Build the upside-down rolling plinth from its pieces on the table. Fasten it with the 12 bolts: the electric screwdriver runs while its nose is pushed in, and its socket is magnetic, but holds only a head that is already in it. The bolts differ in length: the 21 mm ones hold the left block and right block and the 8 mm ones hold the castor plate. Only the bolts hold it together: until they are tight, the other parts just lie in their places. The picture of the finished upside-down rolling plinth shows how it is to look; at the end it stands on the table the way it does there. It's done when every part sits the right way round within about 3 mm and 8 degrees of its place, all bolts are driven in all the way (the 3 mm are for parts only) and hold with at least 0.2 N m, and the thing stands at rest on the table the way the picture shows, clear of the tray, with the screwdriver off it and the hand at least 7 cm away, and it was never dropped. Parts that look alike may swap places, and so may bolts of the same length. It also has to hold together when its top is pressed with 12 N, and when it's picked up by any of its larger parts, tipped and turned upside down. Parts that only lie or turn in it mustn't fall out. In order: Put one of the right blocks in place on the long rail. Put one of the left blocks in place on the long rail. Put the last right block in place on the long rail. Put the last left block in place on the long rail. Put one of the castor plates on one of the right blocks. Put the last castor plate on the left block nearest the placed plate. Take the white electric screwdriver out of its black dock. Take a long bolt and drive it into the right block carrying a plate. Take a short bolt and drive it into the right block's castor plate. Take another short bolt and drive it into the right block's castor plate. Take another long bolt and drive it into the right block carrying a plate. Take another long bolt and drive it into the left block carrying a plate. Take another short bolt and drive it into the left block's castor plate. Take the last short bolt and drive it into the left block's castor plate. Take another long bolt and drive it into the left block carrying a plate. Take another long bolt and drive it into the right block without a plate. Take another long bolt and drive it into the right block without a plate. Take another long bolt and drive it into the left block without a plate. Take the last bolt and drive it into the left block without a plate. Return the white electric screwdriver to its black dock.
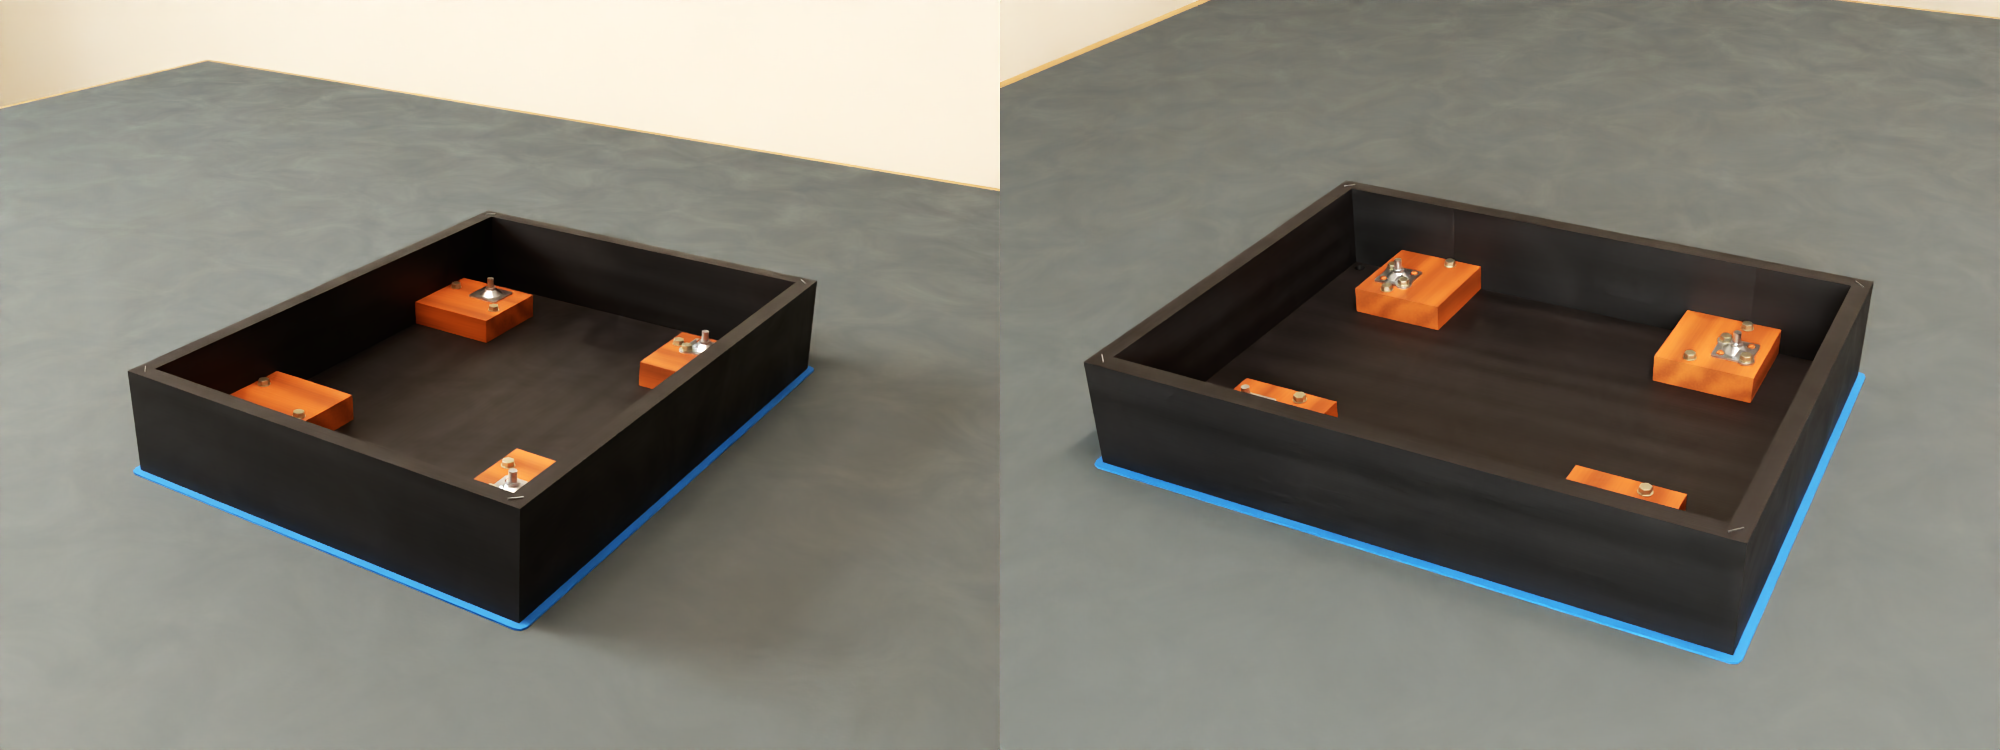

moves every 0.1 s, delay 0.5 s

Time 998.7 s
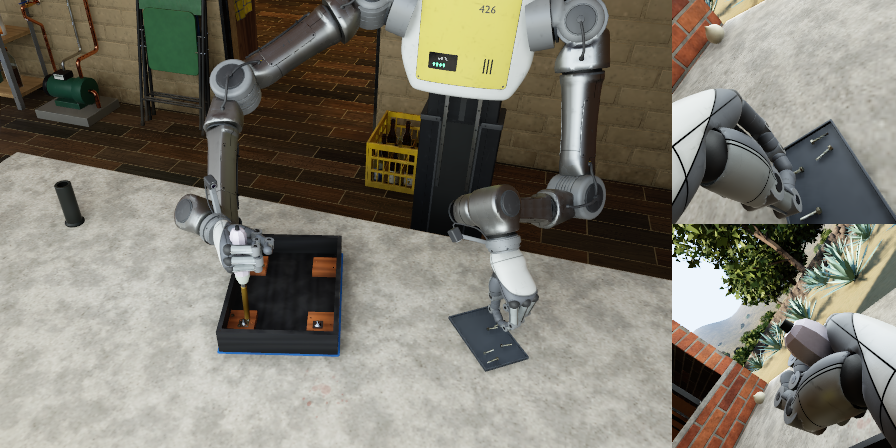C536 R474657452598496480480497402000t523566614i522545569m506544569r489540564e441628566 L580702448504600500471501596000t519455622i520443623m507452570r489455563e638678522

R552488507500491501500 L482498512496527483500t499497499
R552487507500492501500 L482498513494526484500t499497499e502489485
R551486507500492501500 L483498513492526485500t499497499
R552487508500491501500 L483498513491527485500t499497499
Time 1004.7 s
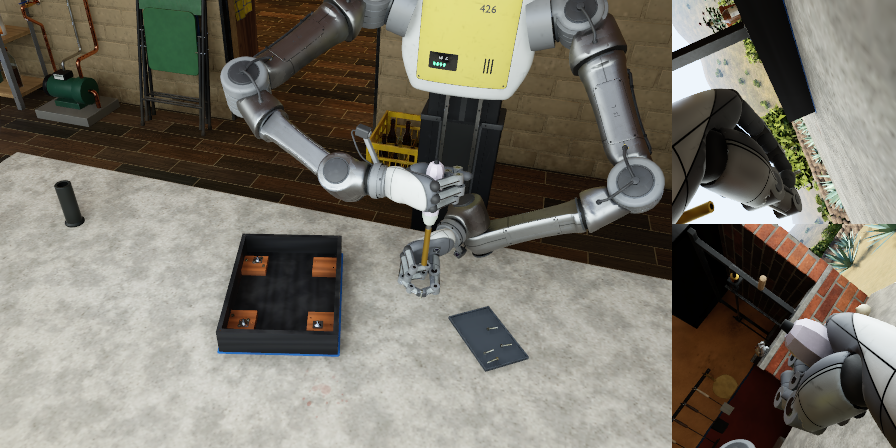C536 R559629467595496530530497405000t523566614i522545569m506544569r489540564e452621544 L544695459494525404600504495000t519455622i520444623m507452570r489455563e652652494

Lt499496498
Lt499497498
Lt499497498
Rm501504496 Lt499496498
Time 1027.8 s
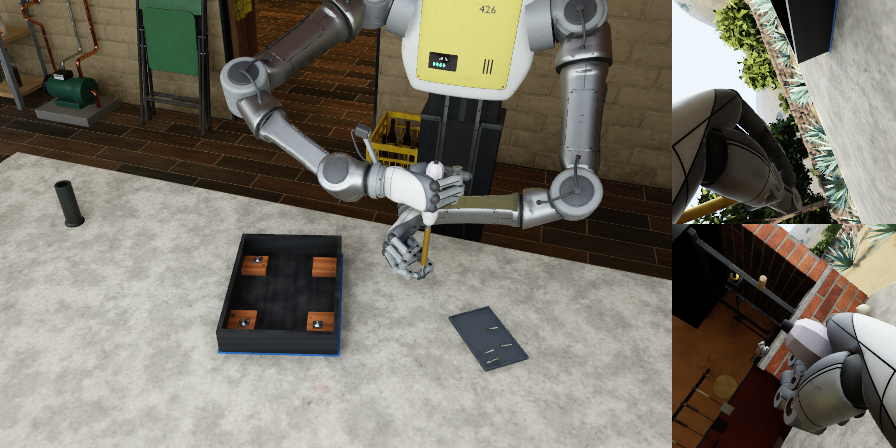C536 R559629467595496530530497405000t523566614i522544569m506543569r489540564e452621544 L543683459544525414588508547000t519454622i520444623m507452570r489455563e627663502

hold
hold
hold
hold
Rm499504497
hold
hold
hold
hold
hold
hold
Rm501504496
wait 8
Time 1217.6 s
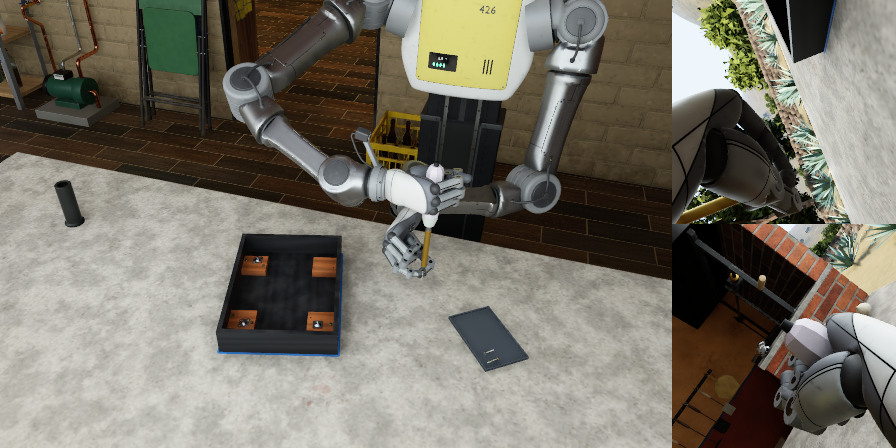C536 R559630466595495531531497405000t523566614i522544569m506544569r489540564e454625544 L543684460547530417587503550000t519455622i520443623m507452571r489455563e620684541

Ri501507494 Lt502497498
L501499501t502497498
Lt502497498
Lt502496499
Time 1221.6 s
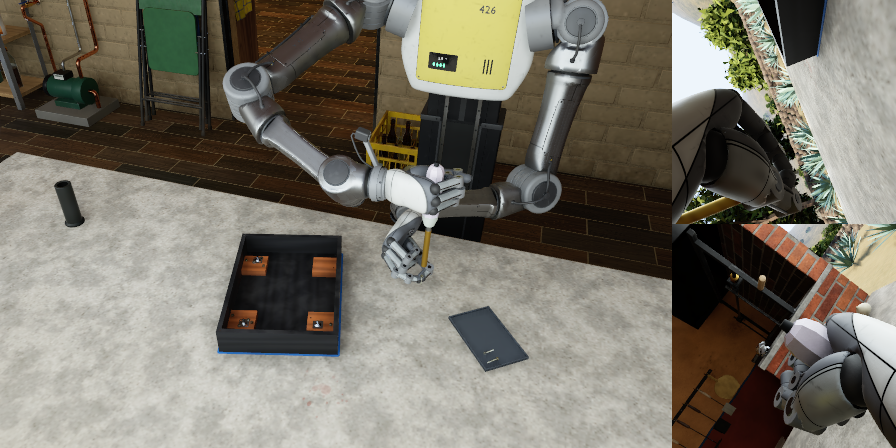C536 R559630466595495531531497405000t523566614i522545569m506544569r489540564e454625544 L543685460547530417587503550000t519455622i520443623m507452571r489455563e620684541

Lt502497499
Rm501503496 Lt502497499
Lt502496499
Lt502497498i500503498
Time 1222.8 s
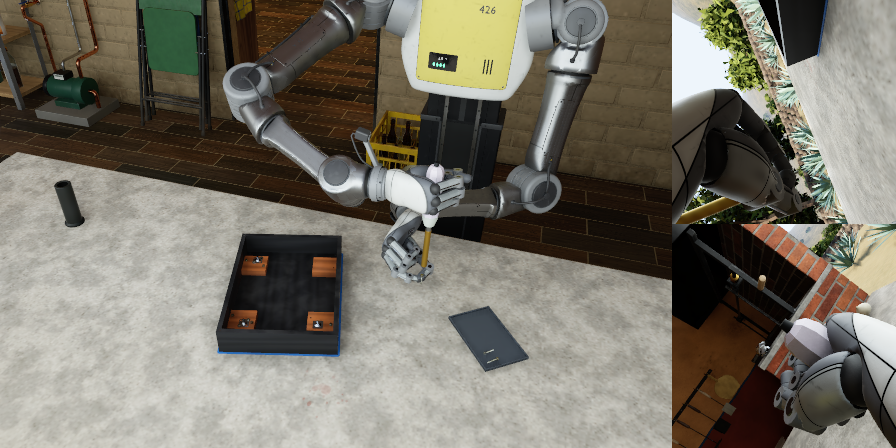C536 R559630466595495531531497405000t523566614i522545569m506543569r489540564e454625544 L543684459547531417586503550000t519455622i520443623m507452571r489455563e620684541

Ri500506493 Lt502497499
Lt502496499
L501498501t502496499
L501500501t502496499
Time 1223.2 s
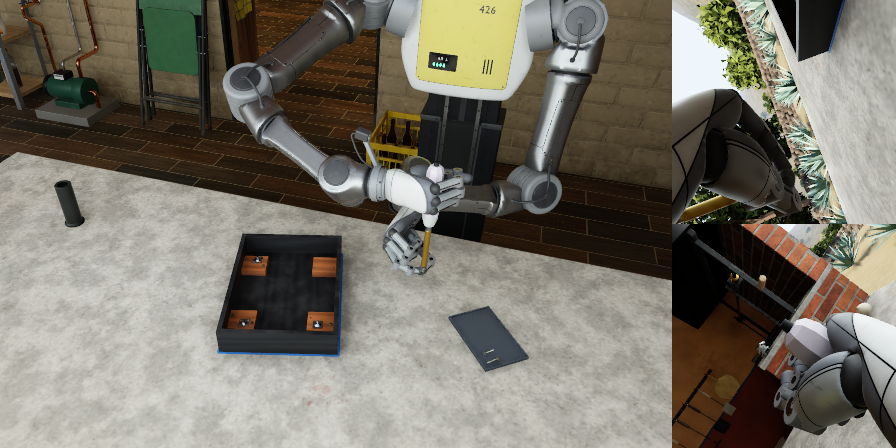C536 R559630466595495531531497405000t523566614i522545569m506544569r489540564e454625544 L544679460547532418586503551000t519455622i520443623m507452571r489455563e620683538

L502505501t502497498
Rm501503496 L502511501t502497498
L502513501t502497498
L501512501t502496499e504500498
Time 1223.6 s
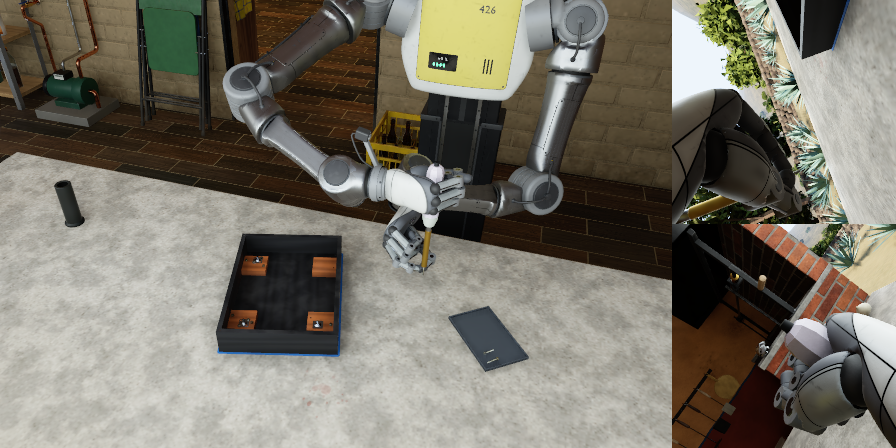C536 R559630466595495531531497405000t523566614i522545569m505544569r490540564e454624544 L544679460548532418586503551000t519454622i520443623m507452571r489455563e620683537

Ri501506494 L501507501t502496499
L501502501t502496499
Lt502497498
Lt502497498
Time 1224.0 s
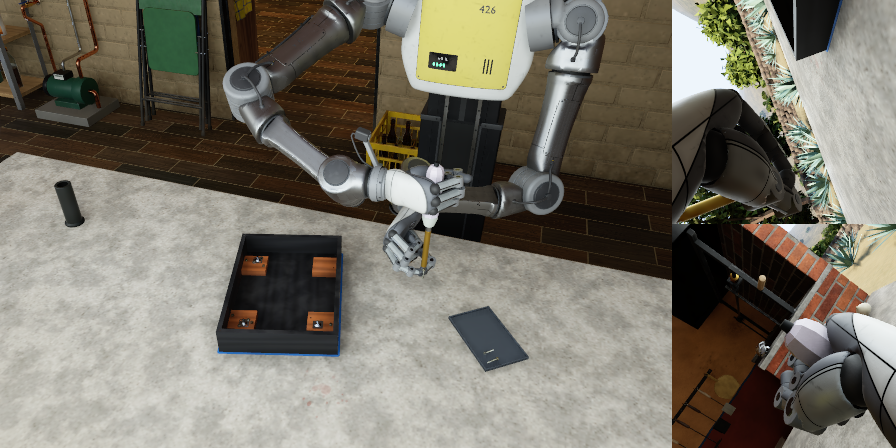C536 R559630466595495531531497405000t523566614i522545569m506544569r490540564e454625544 L544682460548532418586503551000t519455622i520443623m507452571r489455563e620683538

Rr499507493 Lt502497498
Lt502496499
Lt502496499
Rm499504497 Lt502496499
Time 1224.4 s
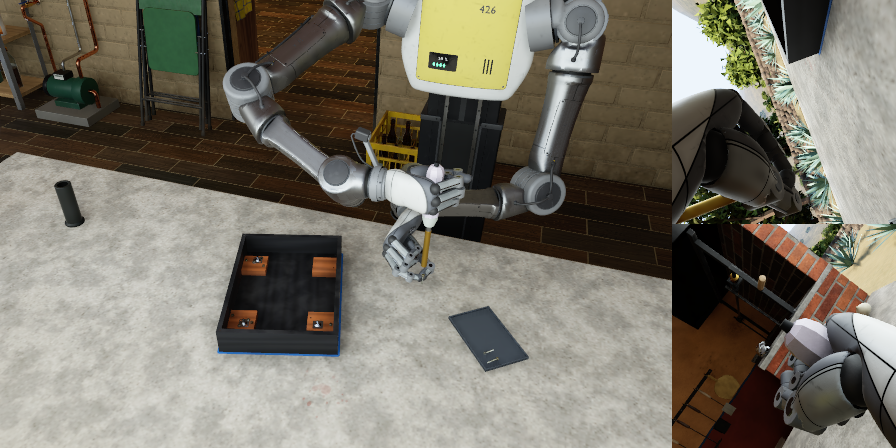C536 R559630466595495531531497405000t523566614i522545569m506543569r490540564e454625544 L544685460548532418586503551000t519454622i520443623m507452571r489455563e621683537

Lt502497498
Lt502497498
Lt502497498
Lt502496499
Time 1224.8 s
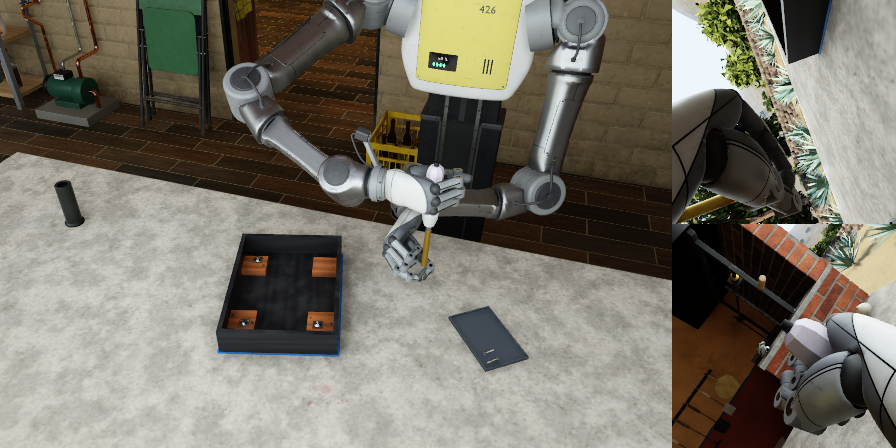C536 R559630466595495531531497405000t523566614i522545569m506543569r489540564e454625544 L544685460548532418586503551000t519455622i520443623m507452571r489455563e621683537

Lt502496499
Lt502496499
Rm501503496 Lt502497498
Lt502497498
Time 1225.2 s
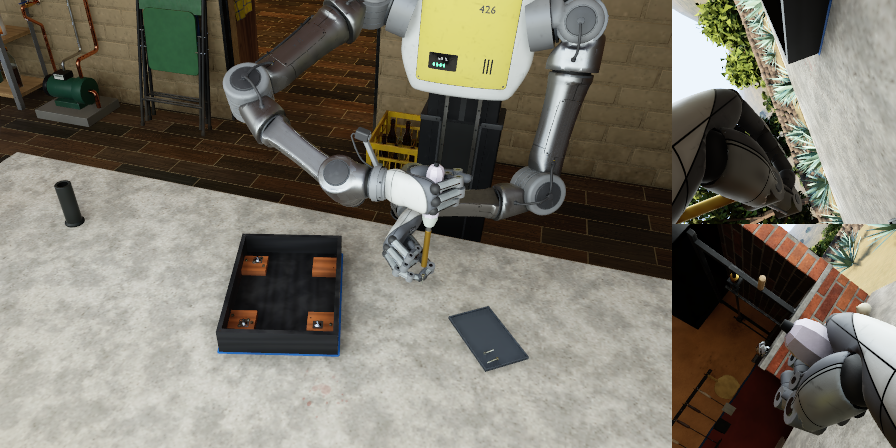C536 R559630466595495531531497405000t523566614i522545569m505544569r489540564e454625544 L544685460548532418586503551000t519455622i520443623m507452571r489455563e621683537

Rr499507494 Lt502497498
Lt502496499
Lt502496499
Lt502496499
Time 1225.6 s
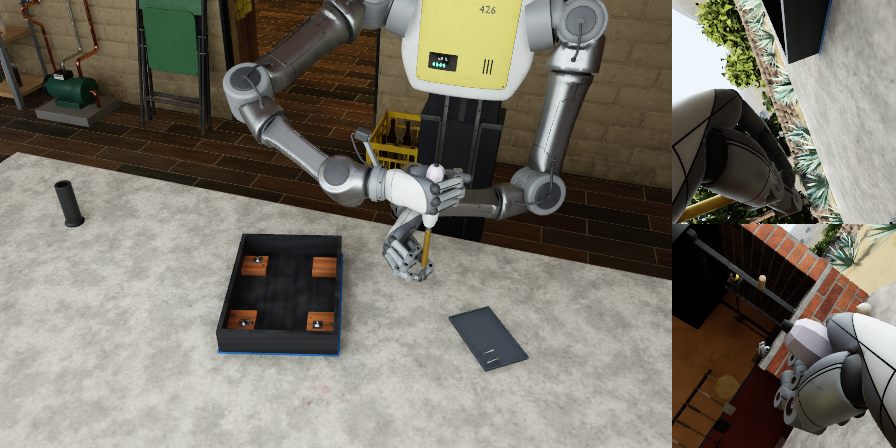C536 R559630466595495531531497405000t523566614i522545569m506544569r489540564e454625544 L544685460548532418586503551000t519454622i520443623m507452571r489455563e621683537

Lt502497498
Lt502497498
Lt502497498
Rm500504497 Lt502496499
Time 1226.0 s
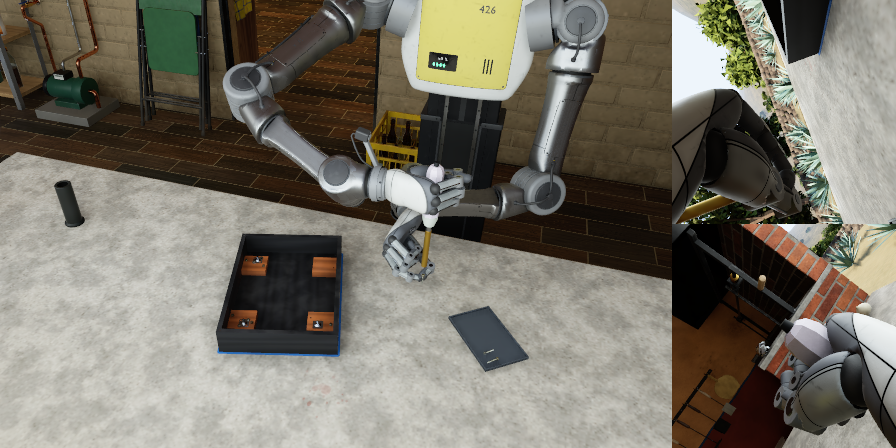C536 R559630466595495531531497405000t523566614i522545569m506543569r489540564e454625544 L544685460548532418586503551000t519455622i520443623m507452571r489455563e621683537

Lt502496499
Rr500507493 Lt502496499
Lt502497498
Rm499503497 Lt502497498
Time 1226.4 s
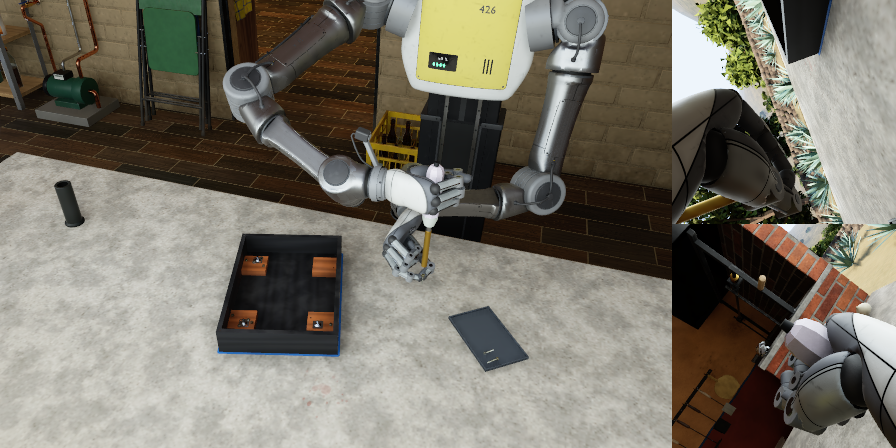C536 R559630466595495531531497405000t523566614i522545569m506543569r489540564e454625544 L544685460548532418586503551000t519455622i520443623m507452571r489455563e621683537

Lt502497498
Lt502496499
Lt502496499
Rm500503496 Lt502496499
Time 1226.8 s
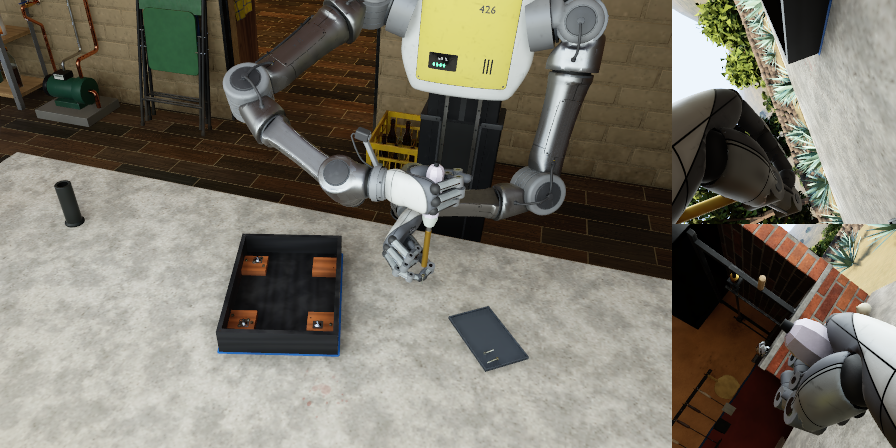C536 R559630466595495531531497405000t523566614i522545569m506544569r489540564e454625544 L544685460548532418586503551000t519454622i520443623m507452571r489455563e621683537

Lt502496498
Lt502497498
Rr499507493 Lt502497498
Lt502496499
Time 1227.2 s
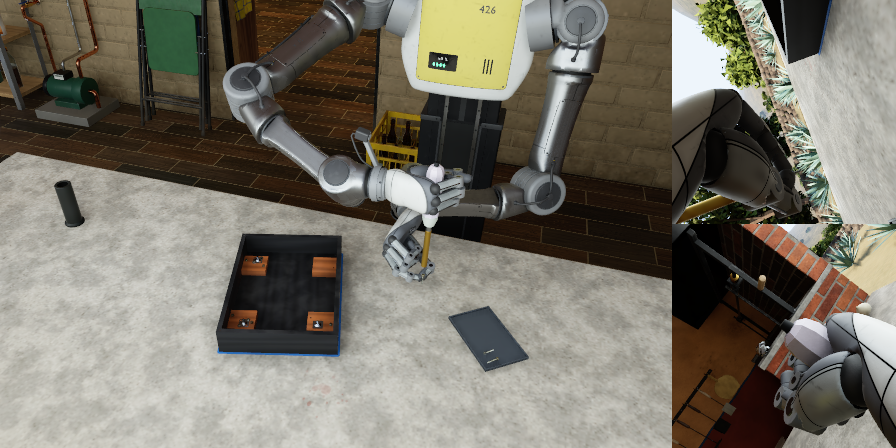C536 R559630466595495531531497405000t523566614i522545569m505544569r490540564e454625544 L544685460548532418586503551000t519455622i520443623m507452571r489455563e621683537

Rm501503497 Lt502496499
Lt502496499
Lt502497498
Lt502497498
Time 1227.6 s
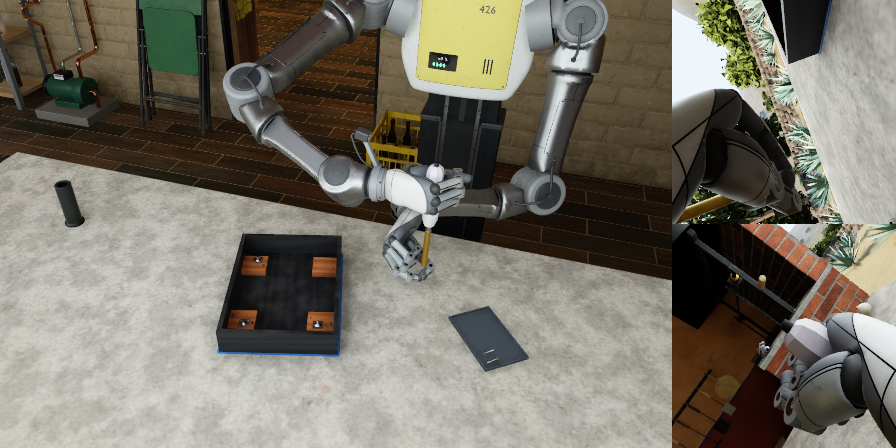C536 R559630466595495531531497405000t523566614i522545569m505543569r489540564e454625544 L544685460548532418586503551000t519455622i520443623m507452571r489455563e621683537

Lt502497498
Lt502496499
Lt502496499
Lt502496499
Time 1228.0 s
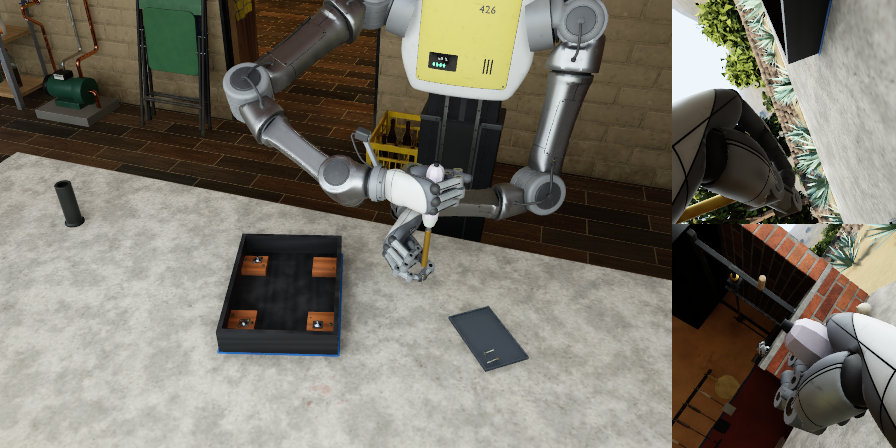C536 R559630466595495531531497405000t523566614i522545569m506543569r489540564e454625544 L544685460548532418586503551000t519454622i520443623m507452571r489455563e621683537

Lt502497498
Rm500504497 Lt502497498
Lt502497498
Lt502496499
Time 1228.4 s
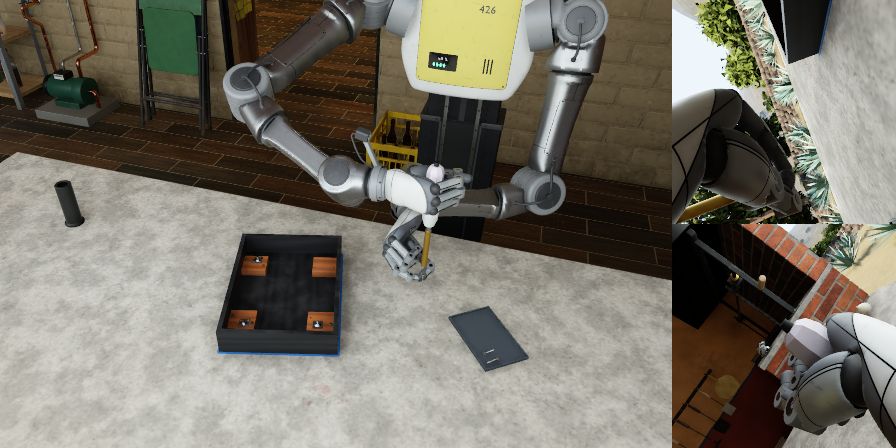C536 R559630466595495531531497405000t523566614i522545569m506543569r489540564e454625544 L544685460548532418586503551000t519454622i520443623m507452571r489455563e621683537

Rm499503496 Lt502496499
Lt502496499
Lt502496498
L501498501
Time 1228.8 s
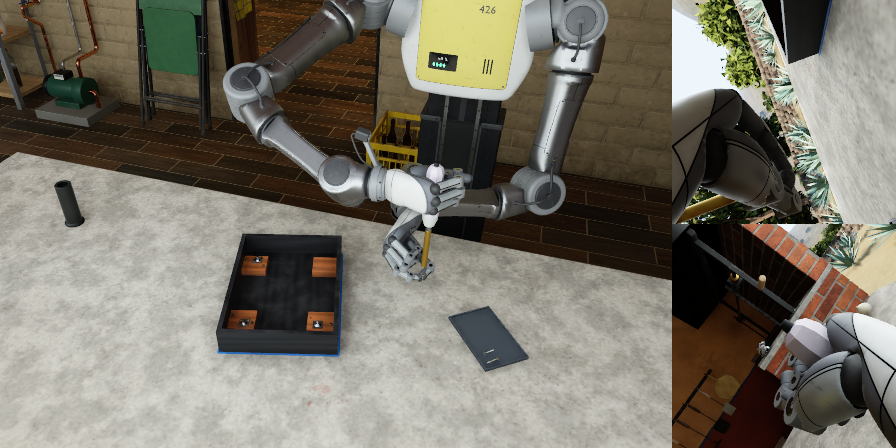C536 R559630466595495531531497405000t523566614i522545569m506544569r489540564e454625544 L544685460548532418586503551000t519455622i520443623m507452571r489455563e621683537

L501493501502502499500
L501488500503505498500
L501486500503505498500
Rm501504497 L501487500
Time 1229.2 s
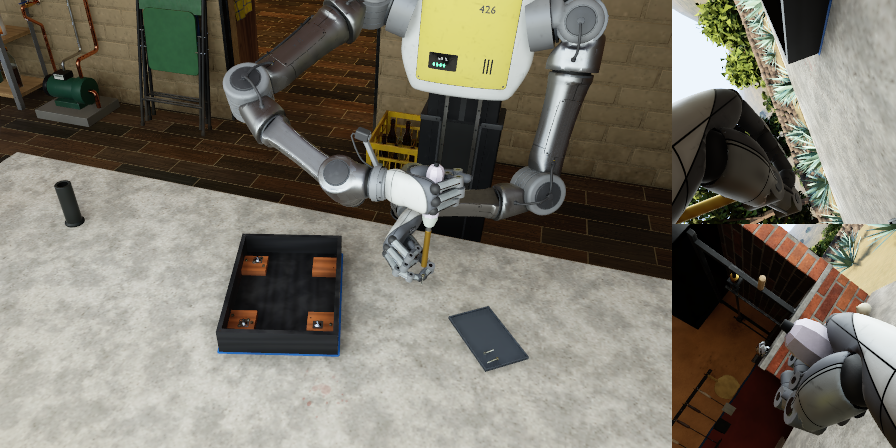C536 R559630466595495531531497405000t523566614i522545569m505543569r489540564e454625544 L544685460548532418586503551000t519454622i520443623m507452571r489455563e621683537

L501490500e499497492
L501492501500500500500e500496489
hold
L501498501
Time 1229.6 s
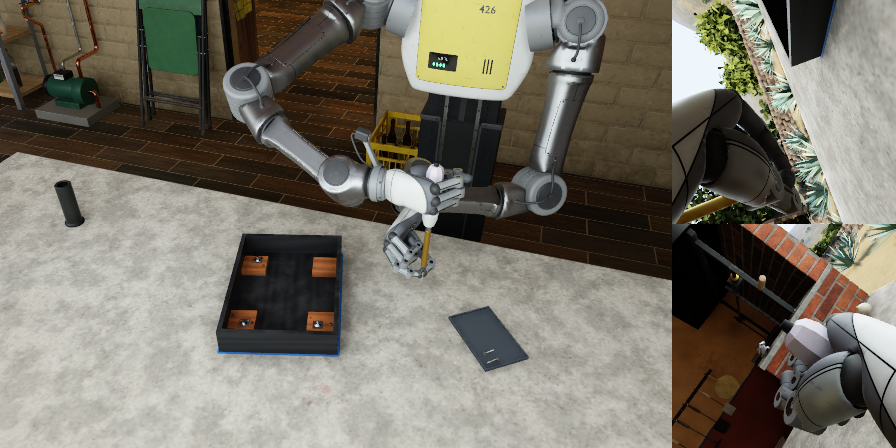C536 R559630466595495531531497405000t523566614i522545569m505543569r489540564e454625544 L544681459544534417588499547000t519454622i520443623m507452571r489455563e622683537

hold
hold
L501504501e502498495
L501511501e505498493
